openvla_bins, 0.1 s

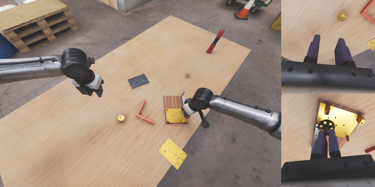R 272 109 636, 0 50 87, -90 38 -22, 8. L -205 -7 498, 0 50 87, 99 12 -7, 34. Base. Head 8 60. Camera 720, 0 -50 -87

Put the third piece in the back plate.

126 127 133 126 126 129 0 128 128 128 128 128 128 93 128 128 128 128 128
